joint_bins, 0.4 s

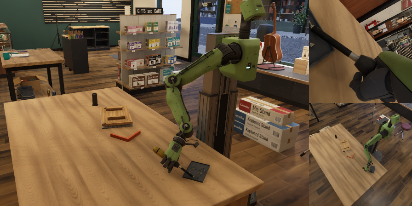R joints -31 62 81 -50 72, 276 -680 11, -22 -42 -88, 70 -70 16, 0, tips 35 64 102, 20 38 67, 5 37 67, -9 34 61. Torso joints 710. Base. Camera 1196 -1280 750, -81 47 -34, 50 87 1

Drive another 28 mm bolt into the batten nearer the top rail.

129 128 127 128 127 0 128 128 128 128 128 128 128 128 128 128 128 128 128 128 128 128
